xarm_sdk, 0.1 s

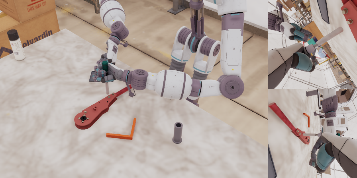R 522 -231 908, 70 -38 -60, 49 87 3, 0, tips 24 49 133, 27 67 135, 9 56 79. L 632 -144 977, 88 -47 5, 48 88 -5, 0, tips 47 -77 128, 30 -52 80, 8 -50 80. Base. Camera 1337 900 1970, -52 -54 -66, -70 71 -3
right.set_servo_cartesian([521.8, -231.4, 908.3, 176.9, 52.8, 148.0])
right.set_gripper_position(0)
right.move_thumb(24.4, 49.4, 133.0)
right.move_index(27.4, 67.5, 135.5)
right.move_middle(8.9, 55.6, 79.1)
left.set_servo_cartesian([632.0, -144.5, 976.6, -44.5, 85.7, -73.0])
left.set_gripper_position(0)
left.move_thumb(47.3, -77.3, 128.0)
left.move_index(29.9, -51.7, 79.9)
left.move_middle(7.6, -50.1, 80.2)
base.move(0.0, 0.0, 0.0)

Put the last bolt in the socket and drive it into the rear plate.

right.set_servo_cartesian([532.5, -227.5, 915.4, 175.9, 57.0, 156.2])
right.set_gripper_position(4)
right.move_thumb(27.6, 67.0, 122.4)
right.move_index(30.9, 49.7, 123.8)
right.move_middle(8.9, 55.6, 79.0)
left.set_servo_cartesian([632.0, -144.5, 987.5, -48.6, 85.9, -77.0])
left.move_thumb(46.0, -79.9, 126.2)
left.move_index(31.1, -59.0, 73.1)
left.move_middle(7.6, -50.4, 78.6)
base.move(0.0, -0.1, 0.0)
